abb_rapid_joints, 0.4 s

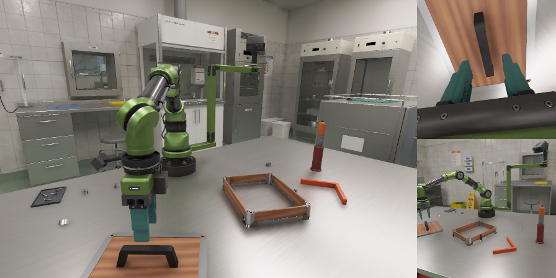R joints 33 48 -6 62 -19 83 -115, 440 -329 102, 0 0 -100, -78 62 0, 46. Camera 826 -476 386, -76 60 -25, 62 79 1
MoveAbsJ [33.5,48.4,-6.5,62.1,-18.6,82.9,-115.1], vmax, fine, tool0;
g_MoveTo 46.5;

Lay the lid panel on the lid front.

MoveAbsJ [33.8,50.1,-6.1,62.6,-17.7,79.9,-114.2], vmax, fine, tool0;
